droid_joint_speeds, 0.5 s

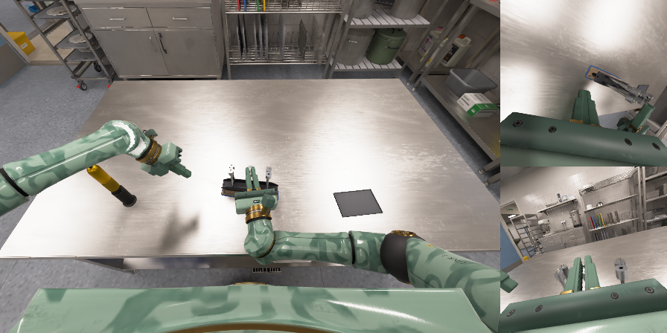R joints 33 17 -91 92 -40 -91 133, 445 -1 935, 99 15 5, 15 -99 -4, 6. L joints 52 51 -68 93 107 -70 56, 460 203 902, 5 -50 -86, 9 -86 50, 0. Torso joints 404. Base. Head 0 55. Camera 117 0 1430, 57 0 -82, 0 -100 0

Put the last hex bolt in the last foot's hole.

[-0.01, -0.01, 0.00, -0.04, -0.02, 0.01, 0.02, 1.00, 0.00, 0.00, 0.00, 0.00, 0.00, 0.00, 0.00, 1.00, 0.000, 0.000, 0.000, 0.000, 0.00, 0.00]
